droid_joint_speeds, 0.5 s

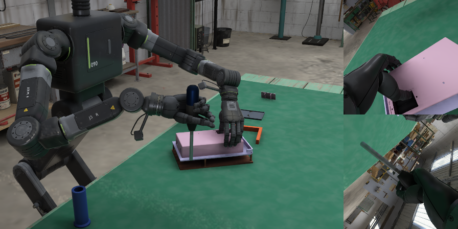R joints 37 45 -34 110 32 -33 -69, 605 -205 281, 98 -18 -11, 16 98 -15, 0, tips 16 48 123, 23 58 124, 5 51 124, -10 37 74, -23 36 72. L joints 54 38 -60 86 76 -58 -14, 520 124 82, -9 -7 -99, -62 79 0, 73, tips 16 -3 125, 21 -91 126, 4 -91 125, -12 -91 121, -28 -88 110. Torso joints 307. Base. Camera 1035 -1163 719, -46 81 -37, 87 49 -1

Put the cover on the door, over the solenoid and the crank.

[0.00, 0.00, 0.00, 0.00, 0.00, 0.00, 0.00, 1.00, 0.002, 0.002, 0.000, 0.000, 0.000, 0.000, 0.000, 0.000, 0.000, 0.001, -0.002, -0.001, 0.000, 0.000, 0.000, 0.01, 0.00, 0.00, 0.01, 0.00, -0.01, 0.00, 0.43, -0.001, -0.005, -0.004, -0.002, 0.005, -0.004, 0.002, 0.008, -0.002, 0.000, 0.000, 0.000, 0.000, -0.003, 0.000, 0.000, 0.000, 0.000, 0.000]
